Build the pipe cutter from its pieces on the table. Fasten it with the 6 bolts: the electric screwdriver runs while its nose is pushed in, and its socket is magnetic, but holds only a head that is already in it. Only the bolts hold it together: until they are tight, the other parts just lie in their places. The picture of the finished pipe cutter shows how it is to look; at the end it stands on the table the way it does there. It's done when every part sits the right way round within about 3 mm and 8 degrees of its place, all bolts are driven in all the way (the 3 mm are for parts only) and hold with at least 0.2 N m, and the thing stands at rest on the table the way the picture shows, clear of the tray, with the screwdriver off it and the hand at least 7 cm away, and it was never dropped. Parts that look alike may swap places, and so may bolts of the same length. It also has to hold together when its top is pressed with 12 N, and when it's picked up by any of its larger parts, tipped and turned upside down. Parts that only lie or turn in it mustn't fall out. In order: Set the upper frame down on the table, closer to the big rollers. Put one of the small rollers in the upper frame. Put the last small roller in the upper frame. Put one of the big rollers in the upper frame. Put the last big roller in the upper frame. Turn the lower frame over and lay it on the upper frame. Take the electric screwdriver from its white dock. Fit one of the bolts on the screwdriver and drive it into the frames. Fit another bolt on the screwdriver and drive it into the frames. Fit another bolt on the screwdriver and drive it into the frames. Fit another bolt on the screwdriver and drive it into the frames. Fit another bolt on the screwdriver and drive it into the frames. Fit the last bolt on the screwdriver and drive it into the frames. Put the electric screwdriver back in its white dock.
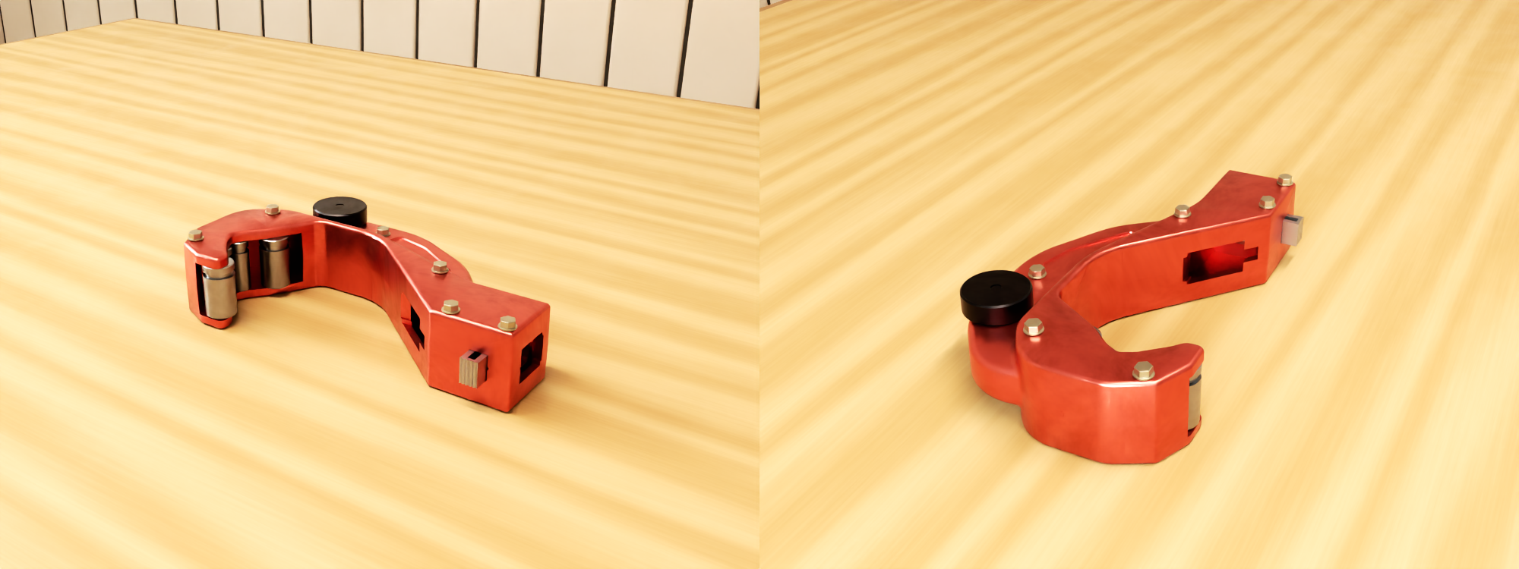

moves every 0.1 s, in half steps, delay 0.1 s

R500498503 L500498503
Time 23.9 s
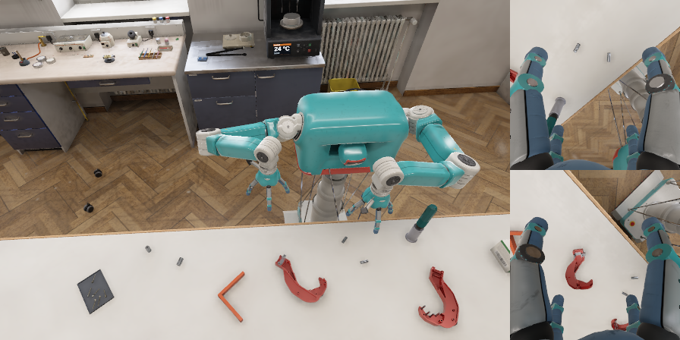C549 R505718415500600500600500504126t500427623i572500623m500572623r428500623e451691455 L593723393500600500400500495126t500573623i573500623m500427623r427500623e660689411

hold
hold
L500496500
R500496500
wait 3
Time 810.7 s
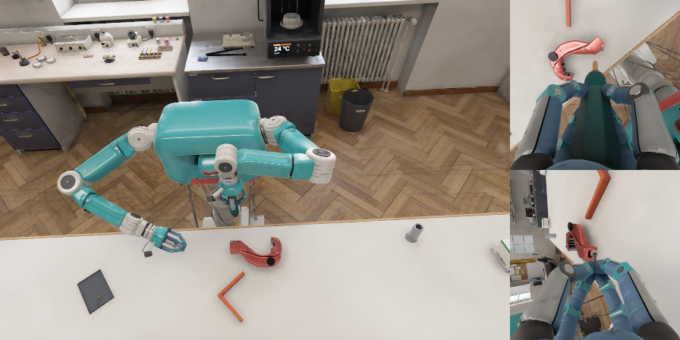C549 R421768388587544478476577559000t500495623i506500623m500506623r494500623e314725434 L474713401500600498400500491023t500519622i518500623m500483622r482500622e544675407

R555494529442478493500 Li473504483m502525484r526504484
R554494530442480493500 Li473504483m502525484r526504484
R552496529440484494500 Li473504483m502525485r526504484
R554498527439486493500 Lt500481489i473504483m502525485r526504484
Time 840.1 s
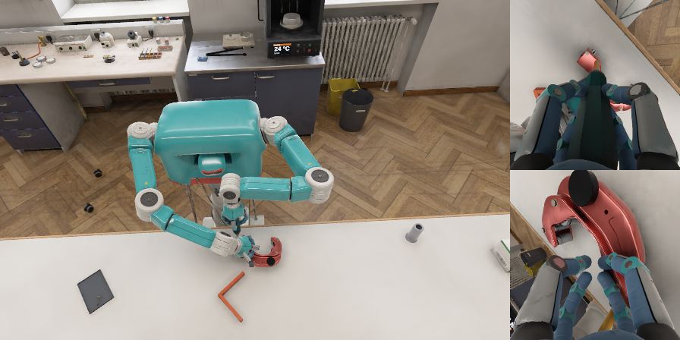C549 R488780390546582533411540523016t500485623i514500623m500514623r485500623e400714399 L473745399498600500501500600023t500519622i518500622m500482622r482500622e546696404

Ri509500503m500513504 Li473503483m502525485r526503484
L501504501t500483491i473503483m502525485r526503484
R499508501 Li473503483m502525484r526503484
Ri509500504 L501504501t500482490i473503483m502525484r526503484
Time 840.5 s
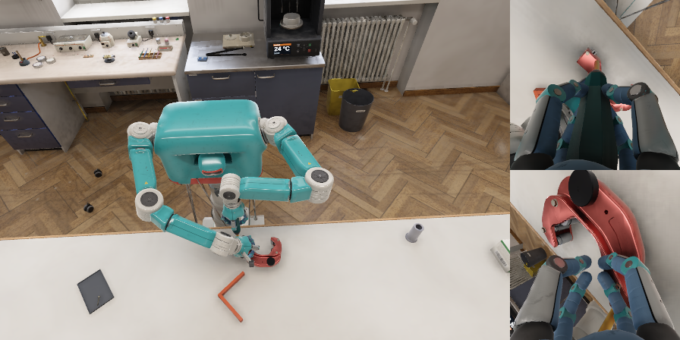C549 R488780390546582533411540523016t500485623i514500623m500514623r485500623e400714399 L473745399498600500501500600023t500519622i518500622m500482622r482500622e546696403

Li473503483m502525485r526503484
Rm500513504 L501506501i473503483m502525485r526503484
Li473503483m502525485r526503485
Rm500513504 Lt500483491i473503483m502525485r526503485
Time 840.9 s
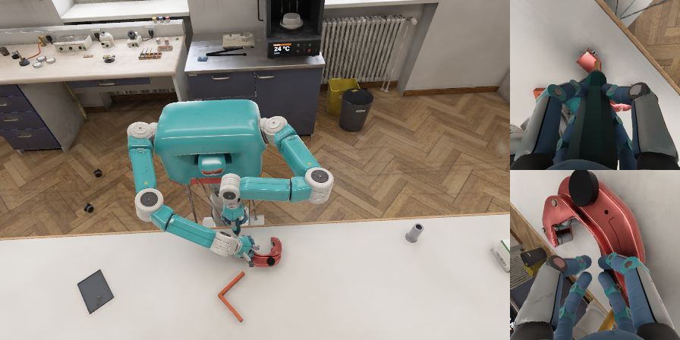C549 R488779390546582533412540523016t500485623i514500623m500514623r485500623e400714399 L473745399498600500501500600023t500519622i518500622m500482622r482500622e546696403

Ri509500503 Li473503483m502525485r526503485
Li473503483m502525484r526503484
Ri510500503 Li473503483m502525484r526503484
Lt500482490i473503483m502525484r526503484
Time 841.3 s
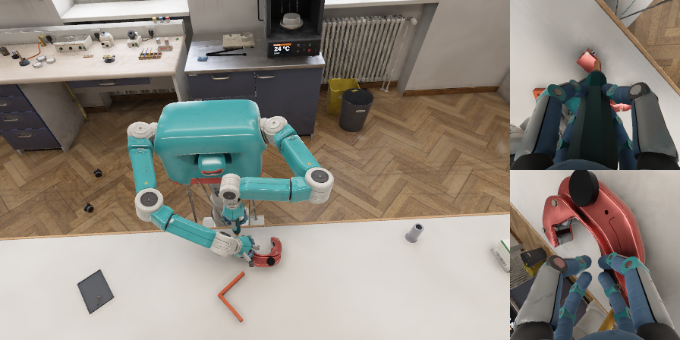C549 R488779390546582533412540523016t500485623i514500623m500515623r485500623e400714399 L473745399498600500501500600023t500519622i518500622m500482622r481500622e546696403

Re490540508 Li473503483m502525484r526503484e496542499
Li473503483m502525484r526503484
Li473503483m502525484r526503484
Li473503483m502525484r526503484
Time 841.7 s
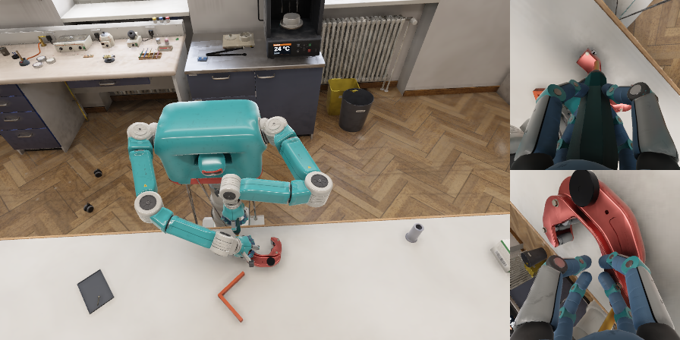C549 R488779390546582533412541523017t500485623i515500623m500515623r485500623e399718400 L473745399498600500501500600023t500519622i518500622m500482622r481500622e546701403

Li473503483m502525484r526503484
Li473503483m501525484r526503484
Li473503483m501525484r526503484
Li473503483m501525484r526503484
Li473503483m501525484r526503484
Li473503483m501525484r526503484
Li473503483m501525484r526503484
Ri508500503 Li473503483m501525484r526503484
Ri508500504m500512505 Li473503483m501525484r526503484
Li473503483m501525484r526503484
Li473503483m501525484r526503484
Rm500512504 Li473503483m501525484r526503484
Li473503483m501525484r526503484
Ri508500503 Li473503483m501525485r526503484
Li473503483m501525485r526503484
Li473503483m501525484r526503484
Ri508500502 Li473503483m501525484r526503484
Li473503483m501525485r526503484
Rm500512503 Li473503483m501525485r526503484
Li473503483m501525485r526503484
R500508503 Li473503483m501525485r526503484
Li473503483m501525485r526503484
R499510501 Li473503483m501525485r526503484
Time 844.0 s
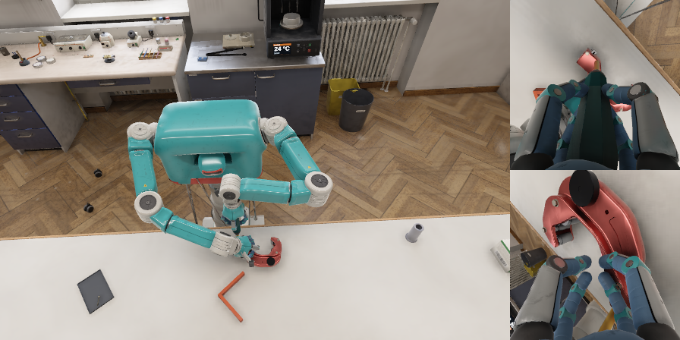C549 R488779390546582533412541523017t500485623i515500623m500515623r485500623e399718400 L473745399498600500501500600023t500519622i518500622m500482622r481500622e546701403

Li473503483m501525485r526503484
Li473503483m501525485r526503484
Li473503483m501525485r526503484
Li473503483m501525485r526503484
Ri507500503 Li473503483m501525485r526503484
Li473503483m501525485r526503484
Li473503483m501525485r526503484
Li473503483m501525485r526503484
Li473503483m501525485r526503484
Rm500511504 Li473503483m501525485r526503484
Li473503483m501525485r526503484
Li473503483m501525485r526503484
Li473503483m501525485r526503484
Li473503483m501525485r526503484
Ri506500503 Li473503483m501525485r526503484
Li473503483m501525485r526503484
Li473503483m501525485r526503484
Li473503483m501525485r526503484
Li473503483m501525485r526503484
Li473503483m501525485r526503484
Li473503483m501525485r526503484
Li473503483m501525485r526503484
Li473503483m501525485r526503484
Li473503483m501525485r526503484
Li473503483m501525485r526503484
Li473503483m501525485r526503484
Rm500510504 Li473503483m501525485r526503484
Li473503483m501525485r526503484
Li473503483m501525485r526503484
Li473503483m501525485r526503484
Li473503483m501525485r526503484
Li473503483m501525485r526503484
Li473503483m501525485r526503484
Li473503483m501525485r526503484
Li473503483m501525485r526503484
Li473503483m501525485r526503484
Li473503483m501525485r526503484
Li473503483m501525485r526503484
Li473503483m501525485r526503484
Ri506500502 Li473503483m501525485r526503484
Li473503483m501525485r526503484
Li473503483m501525485r526503484
Li473503483m501525485r526503484
Li473503483m501525485r526503484
Ri505500502 Li473503483m501525485r526503484
Li473503483m501525485r526503484
Li473503483m501525485r526503484
Li473503483m501525485r526503484
Li473503483m501525485r526503484
Li473503483m501525485r526503484
Li473503483m501525485r526503484
Li473503483m501525485r526503484
Li473503483m501525485r526503484
Li473503483m501525485r526503484
Li473503483m501525485r526503484
Li473503483m501525485r526503484
Rm500510503 Li473503483m501525485r526503485
Li473503483m501525485r526503485
Li473503483m501525485r526503484
L503496500i473503483m501525485r526503484
L501486501i473503483m501525485r526503485
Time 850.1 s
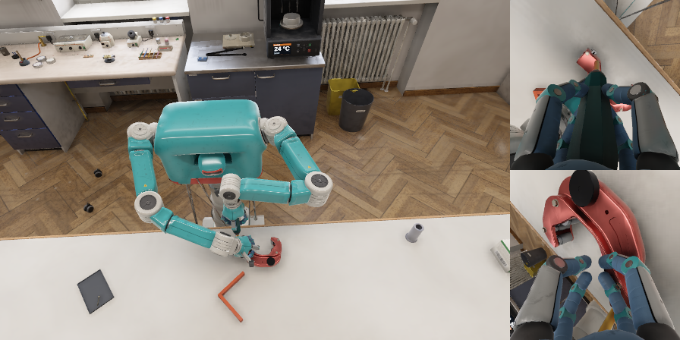C549 R488779390546582533412541523017t500485623i515500623m500515623r485500623e399718400 L473745399498600500501500600023t500519622i518500622m500482622r481500622e546701403

L500480500i473503483m501525485r526503485
L501474499i473503483m501526485r526503484
L501464499i473503483m501526485r527503484
R499506501 L500464500i473503483m501526485r527503484
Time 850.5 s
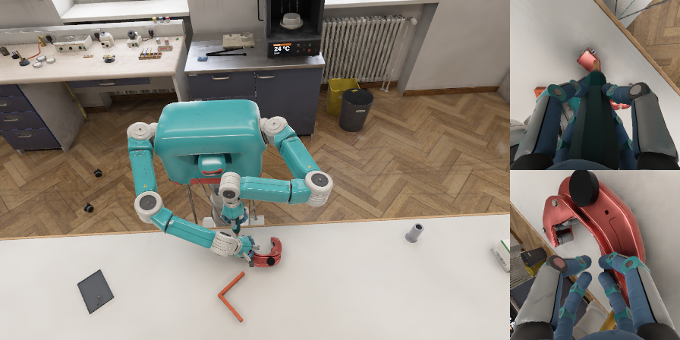C549 R488779390546582533412540523017t500485623i515500623m500515623r485500623e399718400 L474742399498600500501500600023t500519622i518500623m500482622r481500622e545699403

R499494501 L500464500i473503483m501526484r527503484
R499478501500500500500i504500502 L500464500i473503483m501526484r527503484
R493458499500502500500m500507503 L499464501i473503483m501526484r527503484e499466501
R483448495503508503500t500499500i499500499m500499500r499500500e477468487 L497464503i473503483m501526484r527503484e500454503
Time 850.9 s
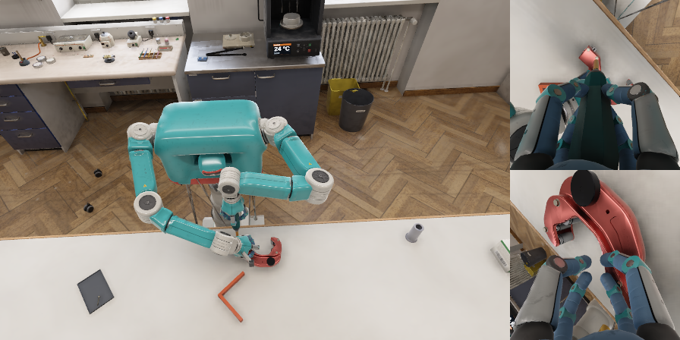C549 R488778390546582533411540523023t500485623i518500625m500521625r485500623e398717399 L474735399498600500501500600023t500519622i518500623m500482622r481500622e545695403

R460462488510524512500i498500498m500494497 L499464504i473503483m501526484r527503484
R434484483518540522500t500498500i499500498r497500500 L503468503i473503483m501526484r527503484
R418488477520550526500i500500499 L501462499500500500500i473503483m501526484r527503484
R411498479520554529500t500497500i502500500m500500499r497500500 L501464501i473503483m501526484r527503484
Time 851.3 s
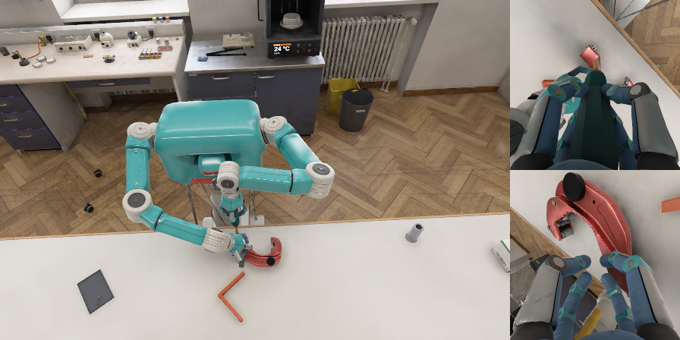C549 R480771387544584531414530541022t500484623i517500623m500519624r484500623e390710396 L474729399498600500501500600023t500519622i518500623m500482622r481500622e545688404

R410500477520554529500t500498500 L503464500i473503483m501526484r527503484
R412502474520554529500t500497500i502500500m500502500r497500500 L508464497500498500500i473503483m501526484r527503484e506468508
R411502473518556527500i502500500r498500500 L514466491500488500500i473503483m501526484r527503484
R411500473517556526500t500498500i503500500m500503500r497500500 L521468486499474499500i473503483m501526484r527503484
